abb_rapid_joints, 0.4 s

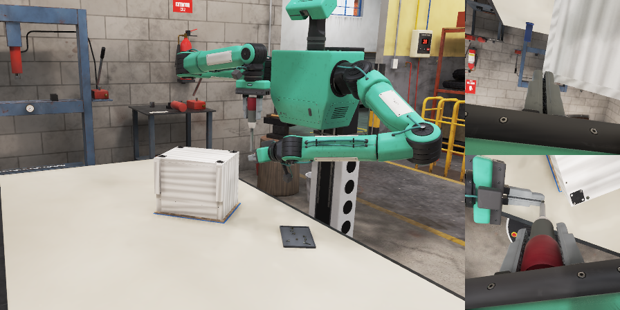R joints 95 9 -81 107 -84 97 75, 436 77 343, 0 1 -100, 40 -92 -1, 36. L joints 45 60 -70 120 125 -34 109, 439 91 195, 0 -94 -34, 100 0 0, 2. Torso joints 667. Base. Camera 1371 1210 559, -58 -78 -24, -80 60 2
T_ROB_R: MoveAbsJ [94.6,8.9,-81.4,106.8,-83.5,97.0,75.0], vmax, fine, tool0;
T_ROB_R: g_MoveTo 36.0;
T_ROB_L: MoveAbsJ [44.6,59.9,-69.9,120.2,125.2,-34.0,108.6], vmax, fine, tool0;
T_ROB_L: g_MoveTo 1.8;
Set_torso [666.9];
Set_base [0.0,0.0,0.0];

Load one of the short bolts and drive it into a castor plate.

T_ROB_R: MoveAbsJ [93.9,8.8,-82.2,106.6,-84.5,96.5,73.6], vmax, fine, tool0;
T_ROB_R: g_MoveTo 26.7;
T_ROB_L: MoveAbsJ [44.7,60.0,-69.8,120.3,125.3,-34.0,108.7], vmax, fine, tool0;
T_ROB_L: g_MoveTo 0.0;
